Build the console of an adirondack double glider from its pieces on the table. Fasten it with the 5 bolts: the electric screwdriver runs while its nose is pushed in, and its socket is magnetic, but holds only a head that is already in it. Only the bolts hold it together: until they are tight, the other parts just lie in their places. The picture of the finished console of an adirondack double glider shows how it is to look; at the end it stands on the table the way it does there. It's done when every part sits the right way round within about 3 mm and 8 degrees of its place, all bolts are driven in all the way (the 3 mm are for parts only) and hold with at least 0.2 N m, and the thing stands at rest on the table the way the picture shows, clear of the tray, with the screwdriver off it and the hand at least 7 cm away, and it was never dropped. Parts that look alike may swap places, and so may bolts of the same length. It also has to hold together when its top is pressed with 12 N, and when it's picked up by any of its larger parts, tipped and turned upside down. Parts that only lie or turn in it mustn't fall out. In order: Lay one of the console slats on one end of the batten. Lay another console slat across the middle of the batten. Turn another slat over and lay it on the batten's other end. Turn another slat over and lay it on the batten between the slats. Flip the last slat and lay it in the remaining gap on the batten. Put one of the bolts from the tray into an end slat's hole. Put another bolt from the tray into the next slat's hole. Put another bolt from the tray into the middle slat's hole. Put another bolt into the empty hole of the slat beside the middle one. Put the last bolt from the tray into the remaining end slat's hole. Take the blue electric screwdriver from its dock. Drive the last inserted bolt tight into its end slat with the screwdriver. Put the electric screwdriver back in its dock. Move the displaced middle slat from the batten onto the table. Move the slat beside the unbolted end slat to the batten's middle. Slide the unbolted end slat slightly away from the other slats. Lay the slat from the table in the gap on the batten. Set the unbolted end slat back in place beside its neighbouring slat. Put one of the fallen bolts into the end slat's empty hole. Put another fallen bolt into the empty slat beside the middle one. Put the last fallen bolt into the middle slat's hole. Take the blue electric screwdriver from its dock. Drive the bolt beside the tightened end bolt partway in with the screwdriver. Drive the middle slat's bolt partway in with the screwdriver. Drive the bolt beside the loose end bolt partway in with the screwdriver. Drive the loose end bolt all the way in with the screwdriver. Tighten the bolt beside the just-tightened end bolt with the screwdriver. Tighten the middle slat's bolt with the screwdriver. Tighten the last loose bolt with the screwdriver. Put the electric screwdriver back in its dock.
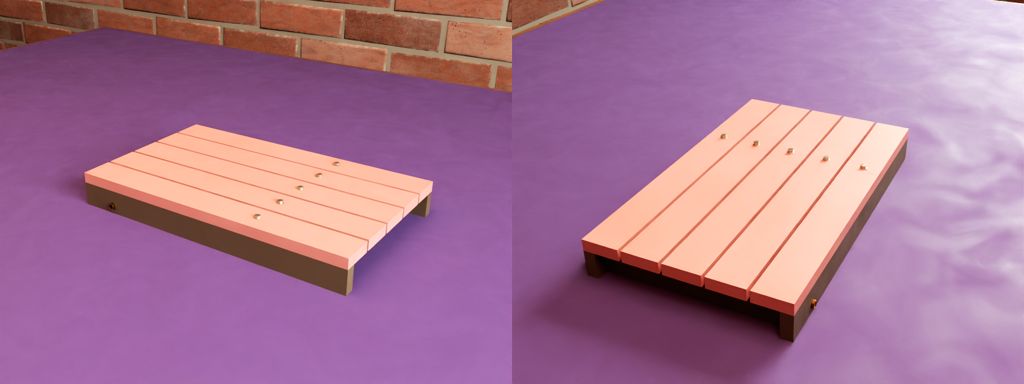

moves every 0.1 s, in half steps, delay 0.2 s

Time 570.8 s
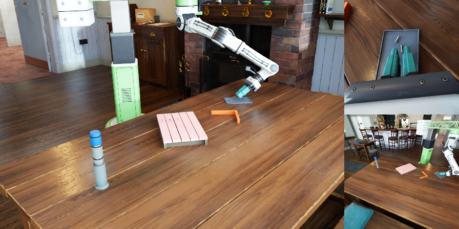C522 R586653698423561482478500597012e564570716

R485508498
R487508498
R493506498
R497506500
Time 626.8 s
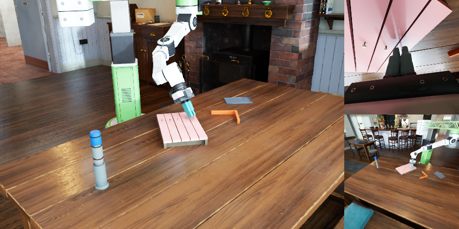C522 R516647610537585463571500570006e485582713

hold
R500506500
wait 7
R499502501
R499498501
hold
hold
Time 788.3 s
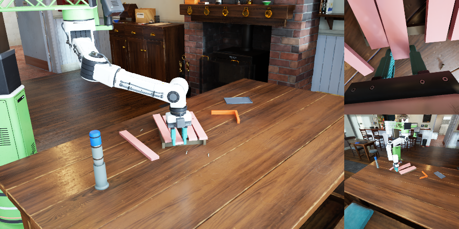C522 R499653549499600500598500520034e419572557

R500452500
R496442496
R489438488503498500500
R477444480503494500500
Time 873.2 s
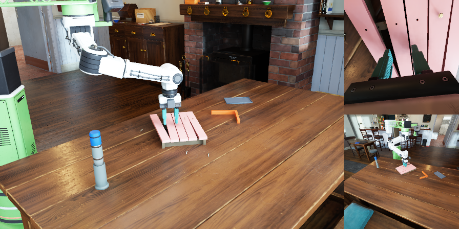C522 R490647592499600501599501513042e419566556

R454490506500490500500
R449496509500490500500
R454498506499492501500
R466500504499494501500
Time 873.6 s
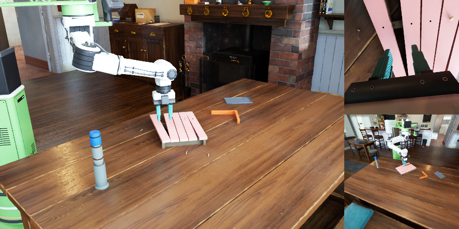C522 R482643593500600501598500519042e414562554

R481500503500496500500
hold
hold
hold
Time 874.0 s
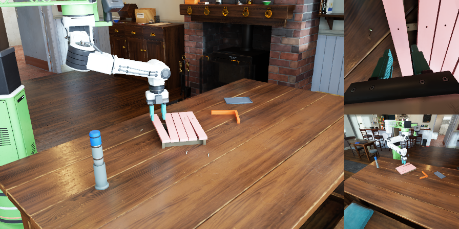C522 R476643594500600500597500523042e409561553

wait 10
R500502500
R500508497
R502516493
R503522489
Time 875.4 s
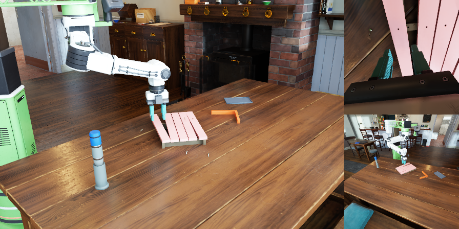C522 R476643594499600500597500523042e409561553

R503524492
R500524494
R499520499
R500512500
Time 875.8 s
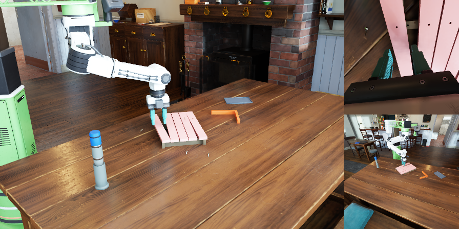C522 R476648592499600500597501523042e409563553

R500506500
R500502500
hold
R500500500500500500460
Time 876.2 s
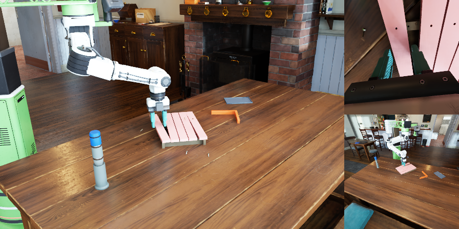C522 R476651592499600500597500523042e409565553

R500500500500500500460
R500500500500500500460
hold
hold
R500500500500500500465
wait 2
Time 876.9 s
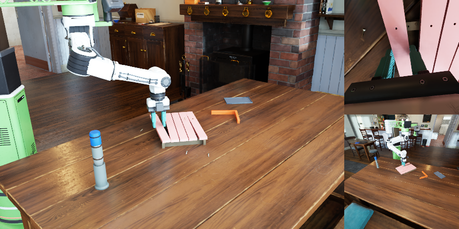C522 R477651592499600500597500523034e409565553

hold
hold
hold
hold
hold
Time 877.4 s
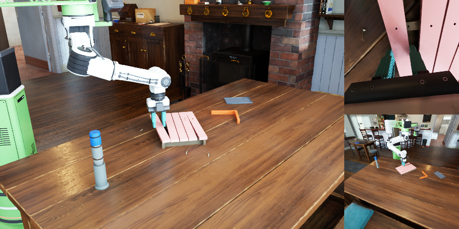C522 R477651592499600500597501523034e409565553

hold
hold
hold
hold
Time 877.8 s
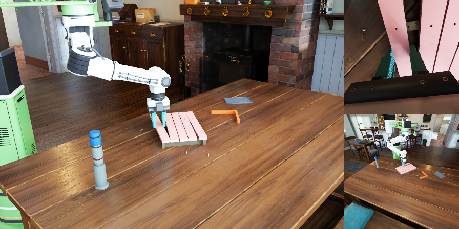C522 R477651592499600500597501523034e409565553

hold
R500498500
R500492500
R500482500
R504476502500502500500
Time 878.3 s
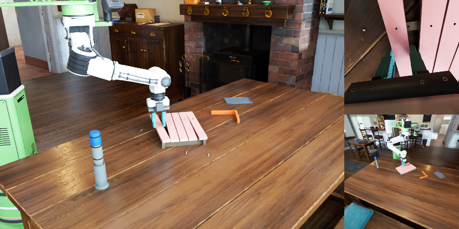C522 R477651592499600500597500523034e409565553

R508476503500506500500
R514482506500512500500
R517490507500514500500
R514496506500510500500
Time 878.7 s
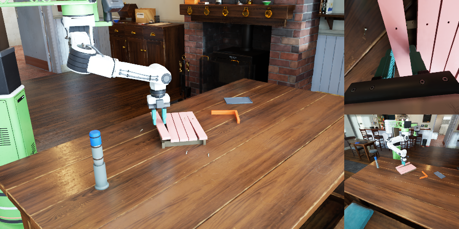C522 R477647592499600500598501521034e410563553

R510496505500508500500e508508503
R506498503
hold
hold
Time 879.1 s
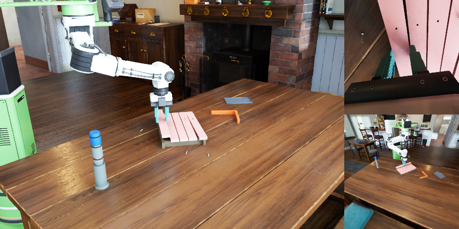C522 R480646594499600500599501513034e412563554

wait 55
R499500499
R499502496
R500504494
R500506494
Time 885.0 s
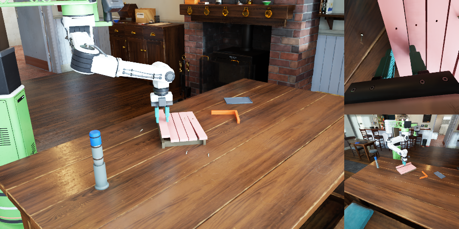C522 R480646594499600500599501512034e412564554

R500508497
R500510497
R500508497
R499508499
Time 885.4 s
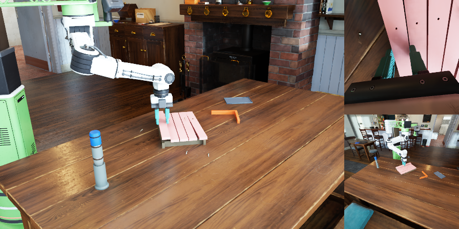C522 R481648593499600501599501512034e412565554

R497508500
R499508501
R500506500
R500504500
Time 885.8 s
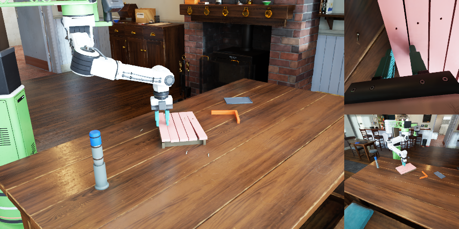C522 R480650592499600500599501512034e412566554

R500498500
hold
hold
hold
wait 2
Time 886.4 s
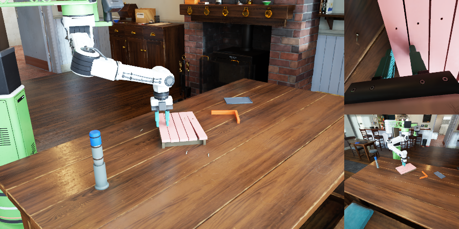C522 R481650592499600500599501512034e412566554

hold
hold
R500500500500500500514
R500500500500500500508
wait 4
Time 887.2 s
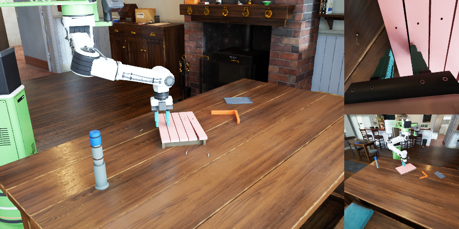C522 R481650592499600500599501512043e412566554

hold
hold
hold
hold
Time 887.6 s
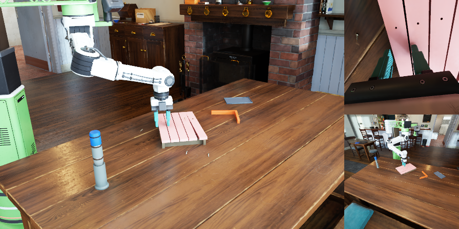C522 R481650592499600500599501512042e412566554

hold
hold
hold
hold
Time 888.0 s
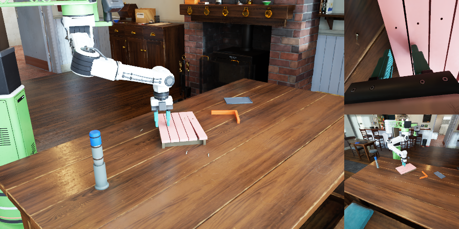C522 R481650592499600500599501512042e412566554

hold
hold
hold
hold
hold
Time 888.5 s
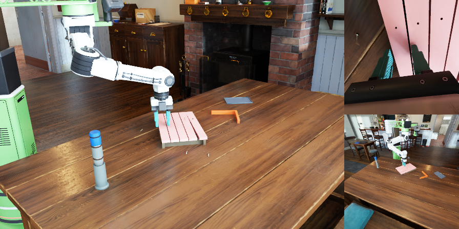C522 R481650592499600500599501512042e412566554

hold
hold
hold
hold
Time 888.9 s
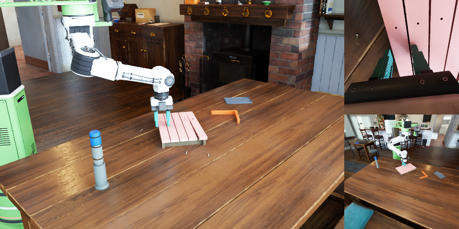C522 R481650592499600500599501512042e412566554

hold
hold
hold
hold
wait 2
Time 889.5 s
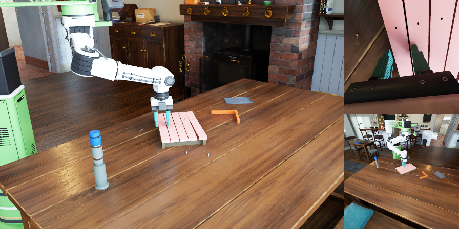C522 R481650592499600500599501512042e412566554

hold
hold
hold
hold
